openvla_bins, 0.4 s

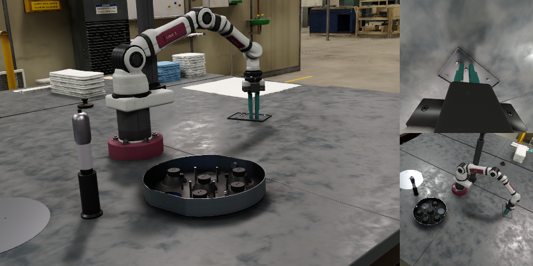R 207 -66 1759, 5 96 27, -99 7 -7, 11. Camera 435, -5 -96 -27

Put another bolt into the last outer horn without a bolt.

126 118 125 174 89 131 35
